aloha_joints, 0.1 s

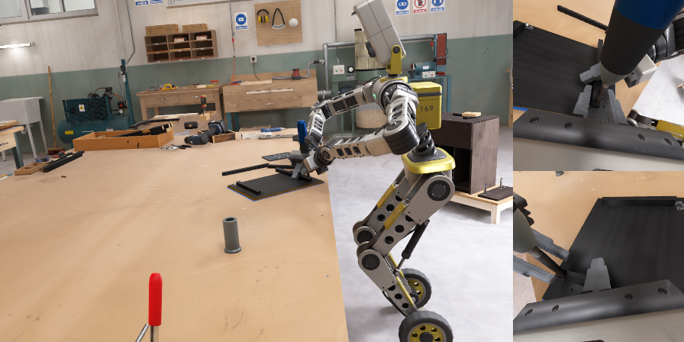R joints 72 18 -101 100 -148 30 47, 435 131 23, 36 73 -58, 90 -44 1, 0. L joints 26 77 -53 128 -96 20 -16, 384 160 55, 45 -72 -53, -80 -58 10, 26. Torso joints 314. Base. Camera 317 1846 521, 15 -95 -26, -99 -13 -8
[0.456, 1.345, -0.933, 2.231, -1.677, 0.357, -0.286, 0.24, 1.255, 0.322, -1.767, 1.753, -2.590, 0.527, 0.824, 0.00, 0.314, 0.000, 0.000, 0.000]

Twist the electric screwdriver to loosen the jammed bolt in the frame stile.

[0.526, 1.323, -0.961, 2.139, -1.257, 0.458, -0.743, 0.24, 1.256, 0.307, -1.796, 1.726, -2.560, 0.536, 0.816, 0.00, 0.311, 0.000, 0.000, 0.000]
